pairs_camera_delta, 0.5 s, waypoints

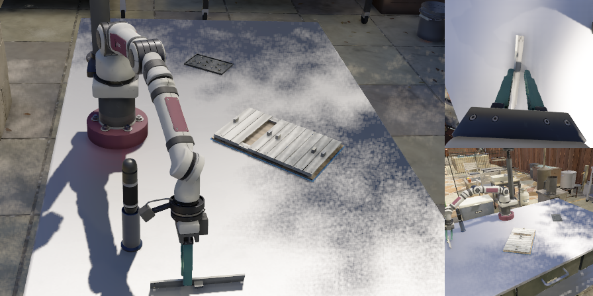R -74 261 1214, -3 93 36, -18 -36 91, 24. Camera 925, 7 -83 -56

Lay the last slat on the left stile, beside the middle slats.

position x=-1 y=+0 z=+1 rotation rx=+0.3 ry=+0.0 rz=+0.1 grip=-24
